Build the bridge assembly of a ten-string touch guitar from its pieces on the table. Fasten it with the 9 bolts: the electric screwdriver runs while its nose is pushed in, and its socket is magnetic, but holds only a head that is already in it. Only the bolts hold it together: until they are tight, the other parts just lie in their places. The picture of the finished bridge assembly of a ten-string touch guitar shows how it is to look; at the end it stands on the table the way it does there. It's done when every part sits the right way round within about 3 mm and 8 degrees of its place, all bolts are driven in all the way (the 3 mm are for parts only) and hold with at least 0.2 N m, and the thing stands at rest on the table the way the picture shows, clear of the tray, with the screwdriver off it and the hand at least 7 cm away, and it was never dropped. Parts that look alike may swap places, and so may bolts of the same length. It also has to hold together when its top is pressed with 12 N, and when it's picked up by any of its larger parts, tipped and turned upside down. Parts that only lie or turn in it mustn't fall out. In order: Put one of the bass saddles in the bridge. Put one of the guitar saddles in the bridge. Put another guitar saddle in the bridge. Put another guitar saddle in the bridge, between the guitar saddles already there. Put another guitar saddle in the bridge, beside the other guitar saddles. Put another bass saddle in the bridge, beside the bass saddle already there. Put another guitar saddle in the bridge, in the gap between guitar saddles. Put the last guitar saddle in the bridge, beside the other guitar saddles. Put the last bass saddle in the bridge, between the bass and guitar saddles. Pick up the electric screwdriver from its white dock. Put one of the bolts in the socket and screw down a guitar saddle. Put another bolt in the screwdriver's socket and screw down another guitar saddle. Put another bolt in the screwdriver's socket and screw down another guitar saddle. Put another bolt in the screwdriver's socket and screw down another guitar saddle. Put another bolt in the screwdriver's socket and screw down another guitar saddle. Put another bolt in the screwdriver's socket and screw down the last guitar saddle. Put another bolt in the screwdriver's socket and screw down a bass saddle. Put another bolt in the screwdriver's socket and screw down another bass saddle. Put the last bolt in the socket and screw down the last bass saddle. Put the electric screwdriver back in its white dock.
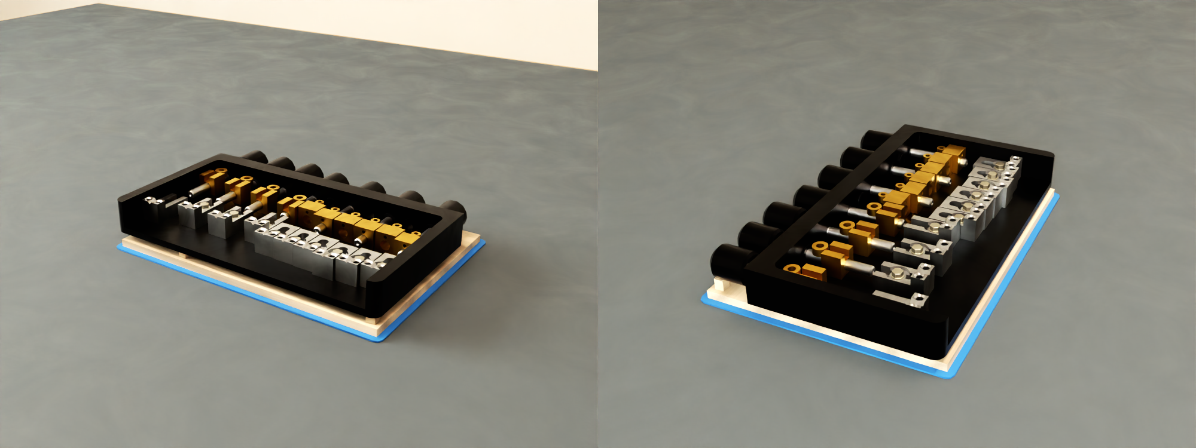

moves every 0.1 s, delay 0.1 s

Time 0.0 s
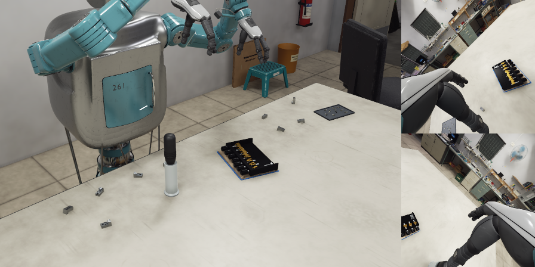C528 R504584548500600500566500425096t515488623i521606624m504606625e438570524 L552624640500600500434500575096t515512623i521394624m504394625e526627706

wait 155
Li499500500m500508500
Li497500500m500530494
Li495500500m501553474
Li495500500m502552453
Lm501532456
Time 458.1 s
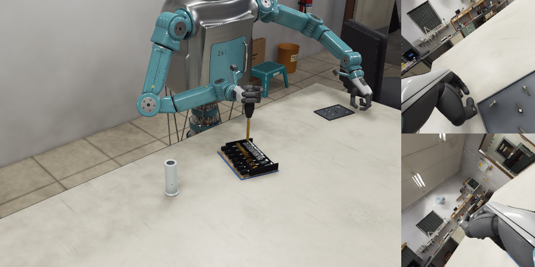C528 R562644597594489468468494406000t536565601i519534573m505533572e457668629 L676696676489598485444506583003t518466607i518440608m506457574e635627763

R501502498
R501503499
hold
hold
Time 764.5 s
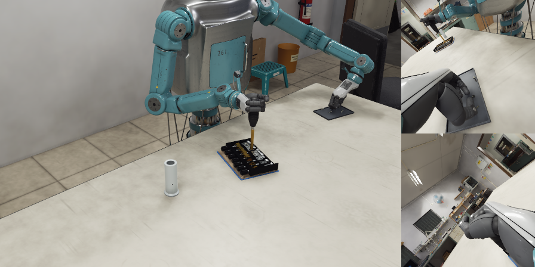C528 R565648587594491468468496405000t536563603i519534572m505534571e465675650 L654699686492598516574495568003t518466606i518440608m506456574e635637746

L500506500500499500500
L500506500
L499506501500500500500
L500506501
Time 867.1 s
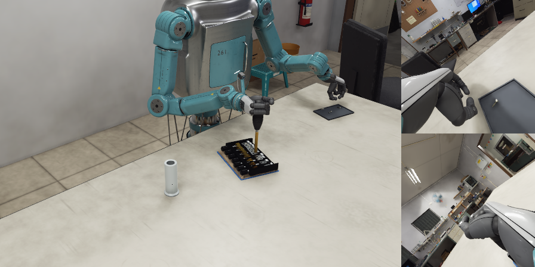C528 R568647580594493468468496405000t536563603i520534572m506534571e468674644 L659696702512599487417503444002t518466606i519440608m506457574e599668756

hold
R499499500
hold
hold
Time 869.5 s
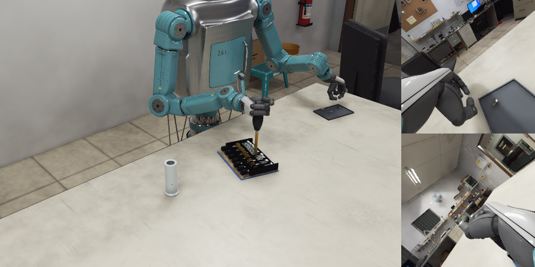C528 R568648580594492468468496405000t536563603i520534572m506534571e469675647 L659696702512598487417503444002t518466606i519440608m506457574e599668756

hold
R500504499
hold
hold
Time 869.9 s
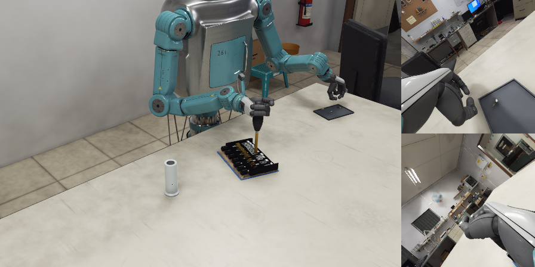C528 R568648580594493468468496405000t536563603i520534572m506533571e469675647 L659696702512598487417503444002t518466606i519440608m506457574e599668756

hold
hold
hold
R499503500m499510486
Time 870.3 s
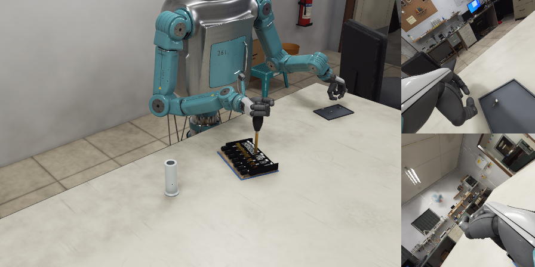C528 R568648580594493468468496405000t536563603i520534572m506533571e469675647 L659696702512598487417503444002t518466606i519440608m506457574e599668756

hold
hold
hold
hold
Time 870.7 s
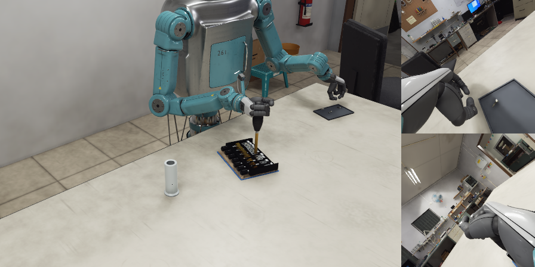C528 R568648580594492468468497405000t536563603i520534572m505533571e469675647 L659696702512598487417503444002t518466606i519440608m506457574e599668756

hold
hold
R499501499m500511486
R499499500
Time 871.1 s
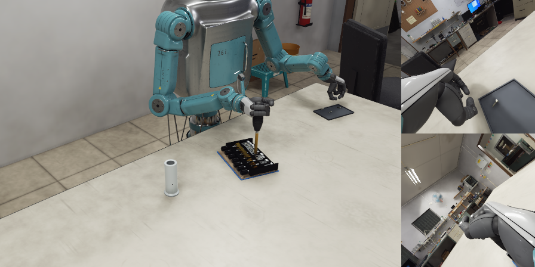C528 R568648580595492468468497405000t536563603i519534572m505533571e469675647 L659696702512598487417503444002t518466606i519440608m506457574e599668756

R499498500i502510485
hold
hold
hold
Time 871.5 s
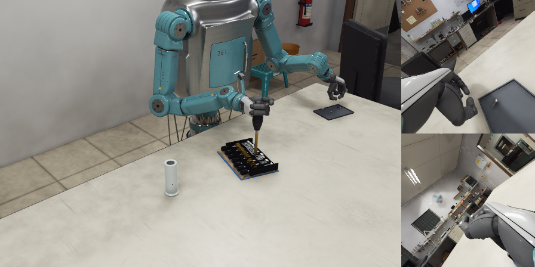C528 R568648580594492468468497405000t536563603i519534572m505533571e469675647 L659696702512599487417503444002t518466606i519440608m506457574e599668756

Rm501511486
hold
hold
hold
hold
hold
hold
hold
Rm500511487
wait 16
Rm499511486
hold
hold
hold
hold
Rm500511486
hold
hold
Rm501511486
hold
hold
hold
hold
hold
hold
hold
hold
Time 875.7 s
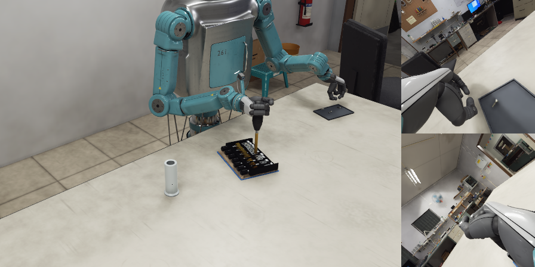C528 R568648580594492468468497405000t536563603i519534572m506534571e469675647 L659696702512599487417503444002t518466606i519440608m506457574e599668756

L500500499
L499500491501501498500
L497501480502501497500
Rm500510486 L496504473502501496500
L497507472503501496500
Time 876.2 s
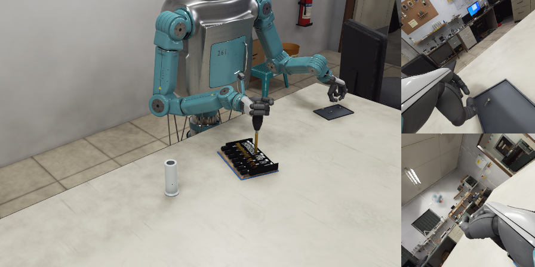C528 R568648580594492468468497405000t536563603i519534572m506534571e469675647 L658697697515598489417506445002t518466606i519440608m506457574e599669753

L498507480502501497500
L499506490
L499506497
L499506500
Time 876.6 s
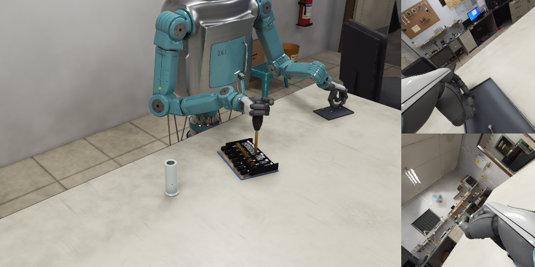C528 R568648580594492468468497405000t536563603i519534572m506533571e469675647 L658700690518598491417510446002t518466606i519440608m506457574e599670745

L500505501
L500504500
L499504499499500501500
L497503498498501503500
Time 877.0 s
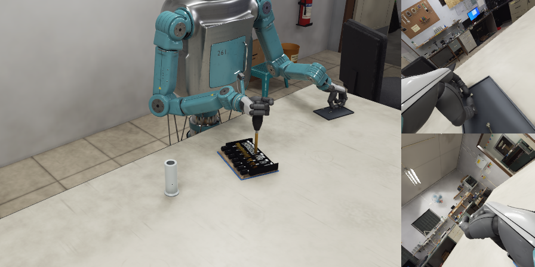C528 R568648580594492468468497405000t536563603i519534572m506533571e469675647 L658701690518598491417510446002t518465606i519440608m506457574e598670746

L496503498498501504500t499502501
L495502498497501504500t499502502i499501500
L494502497498501504500t500501500i500502499
L494503497t501496499i501505498m500500498
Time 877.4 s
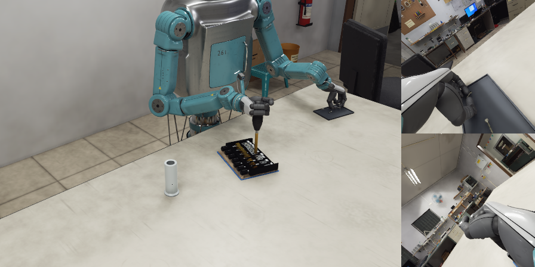C528 R568648580594492468468497405000t536563603i519534572m506533571e469675647 L656701689513598487415504447001t518465606i518440608m506457574e598670746

L496503497t501494497i502507496m500500497
Rm499510485 L498501499i501506497m500500497
L500504499t499503502i499497502m500500499
L501504500t499505503m500500502
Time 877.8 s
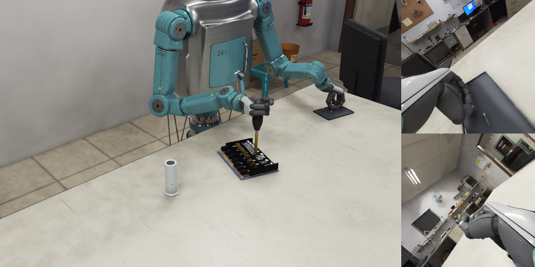C528 R568648580594492468468497405000t536563603i519534572m505533571e469675647 L655702688511598487415503447000t518460603i520446605m506457571e597671745

R500500500 L500500500t499506504i498495504
R501500500500500501500 Lt500506504i499495503m500500502
Rm500511486 Lt500505504i499496503m500500502
Lt500504503
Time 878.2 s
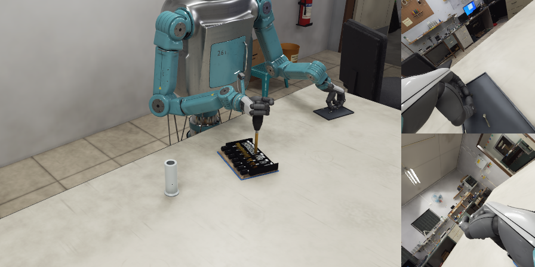C528 R568648580594492468468497405000t536563603i519534572m505533571e469675647 L655701688512598487415503447000t518463605i518442608m506457573e597671745

hold
Rm501511486 Lt499504503
hold
L499506500i499499501
L498508500t500501501i500502500
L497509501t501499499i501503498m500500499
Lt501496498i501506497m500500497
